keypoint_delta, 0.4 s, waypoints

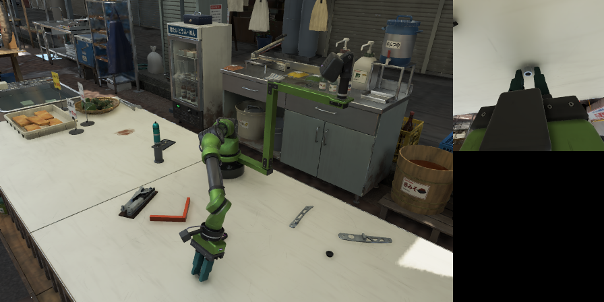R -71 766 722, -25 94 -24, 69 0 -72, 25. Camera 785, 0 45 89, 100 -1 0

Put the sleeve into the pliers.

R500500500508500493494500507
